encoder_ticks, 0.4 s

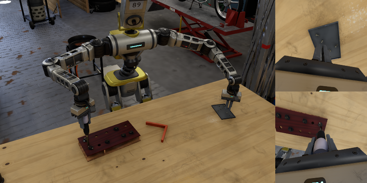R joints 82 72 -78 92 -92 93 -10, 438 -421 966, 0 0 -100, 50 -86 0, 34. L joints 68 61 -89 63 -91 69 -39, 468 482 797, -1 0 -100, -66 -75 1, 7. Torso joints 416. Base. Camera 1428 -606 1794, -76 36 -55, 42 91 0
2976,2868,1155,3096,998,3110,1929,34,2825,2740,1032,2763,1015,2836,1600,7,416,0,0,2048

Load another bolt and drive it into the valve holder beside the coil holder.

2975,2867,1155,3098,998,3109,1932,0,2817,2735,1030,2759,1011,2822,1602,9,416,0,0,2048
